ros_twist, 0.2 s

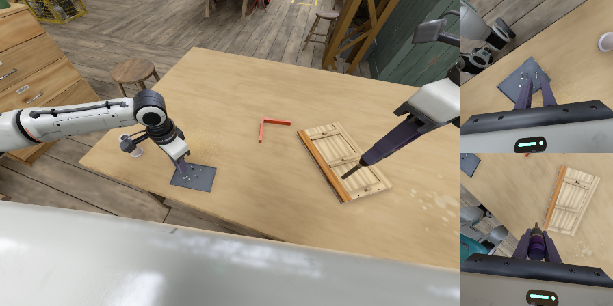R 369 -270 257, 0 0 -100, 50 -86 0, 29. L 389 219 44, 0 0 -100, 57 83 0, 21. Base. Camera 140 10 547, 54 8 -84, 14 -99 0

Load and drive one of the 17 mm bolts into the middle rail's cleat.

right_twist: {linear: {x: 0.000, y: 0.000, z: 0.000}, angular: {x: 0.00, y: 0.00, z: 0.00}}
right_gripper: {position: 0.000}
left_twist: {linear: {x: 0.002, y: 0.000, z: -0.015}, angular: {x: 0.00, y: 0.00, z: -0.33}}
left_gripper: {position: 0.010}
cmd_vel: {linear: {x: 0.000, y: 0.000}, angular: {z: 0.00}}
